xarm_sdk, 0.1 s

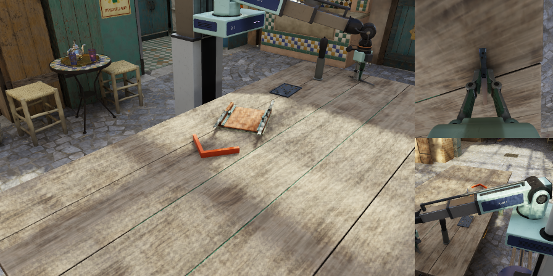R 711 263 18, 0 0 -100, 34 94 0, 12. Base. Camera 1290 -1474 610, -60 63 -50, 73 68 0
arm.set_servo_cartesian([710.6, 262.8, 18.4, 179.9, 0.0, 160.2])
arm.set_gripper_position(102)
base.move(0.0, 0.0, 0.0)

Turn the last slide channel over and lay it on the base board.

arm.set_servo_cartesian([709.4, 259.6, 60.7, 179.9, 0.0, 160.4])
arm.set_gripper_position(3)
